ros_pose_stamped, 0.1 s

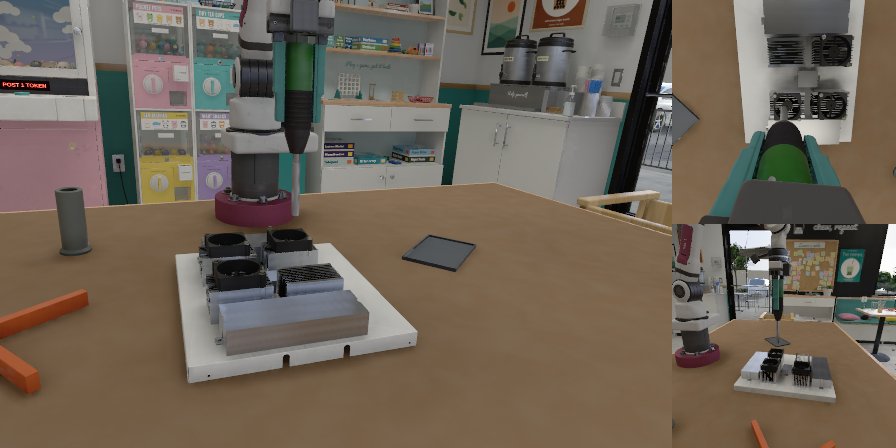R 354 -45 250, 1 0 -100, -20 -98 0, 37. Camera 949 -277 298, -85 43 -30, 43 90 5
pose: {position: {x: 0.3540, y: -0.0449, z: 0.2501}, orientation: {x: -0.995, y: 0.101, z: -0.004, w: 0.001}}
gripper: {position: 0.0370}

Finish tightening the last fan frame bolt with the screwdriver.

pose: {position: {x: 0.3316, y: -0.0587, z: 0.2481}, orientation: {x: -0.995, y: 0.101, z: -0.001, w: -0.001}}
gripper: {position: 0.0273}
